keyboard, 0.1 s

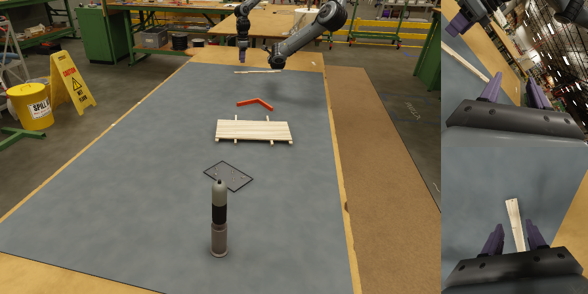R 141 538 1879, 0 100 0, -9 0 100, 47. L 318 436 1688, 11 0 99, 70 -71 -8, 52. Base. Camera 626, 0 54 84, 100 -1 0

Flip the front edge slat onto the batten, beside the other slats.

R> d14 f6 x24
